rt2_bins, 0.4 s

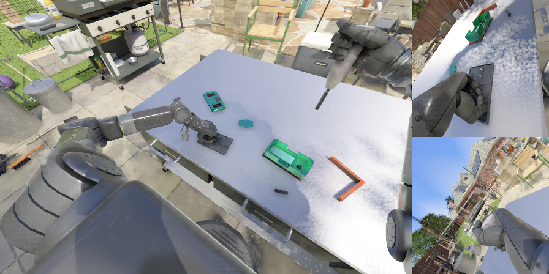R 574 46 443, -38 92 9, 92 38 2, 0, tips 36 63 103, 20 35 75, 5 33 75, -9 28 72, -20 27 69. L 418 289 -1, 0 0 -100, -63 78 0, 0, tips 18 -39 106, 19 -54 107, 7 -44 75, -10 -40 66, -21 -39 59. Base. Head 35 50. Camera 84 46 591, 48 37 -80, 58 -82 -3

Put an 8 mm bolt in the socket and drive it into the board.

0 128 128 128 128 128 128 255 128 128 128 128 128 128 128 128 128 128 128 128 127 128 129 128 128 128 128 128 128 255 128 127 127 128 127 127 128 128 126 128 128 126 128 128 127 128 128 128 128 128
